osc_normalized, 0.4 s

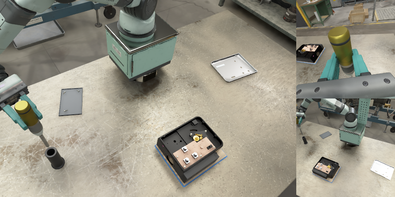R 257 -535 307, 91 24 -35, 26 -96 0, 33. Camera 662 -489 829, -46 40 -80, 57 82 8

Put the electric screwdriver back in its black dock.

[-0.005, -0.005, -0.084, 0.000, 0.000, 0.000, 0.99]
